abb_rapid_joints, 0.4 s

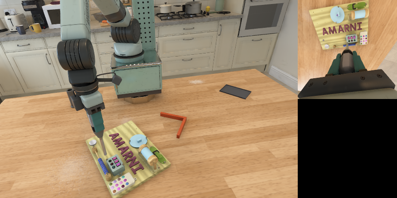R joints 27 39 17 99 -16 44 60, 486 -159 212, 0 0 -100, 89 46 0, 34. Camera 945 -31 575, -84 8 -54, 13 99 -7
MoveAbsJ [27.4,38.9,17.5,99.3,-15.9,44.0,60.4], vmax, fine, tool0;
g_MoveTo 34.0;

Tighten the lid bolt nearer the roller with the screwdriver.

MoveAbsJ [27.3,38.7,17.5,99.4,-15.9,44.1,60.3], vmax, fine, tool0;
g_MoveTo 0.5;
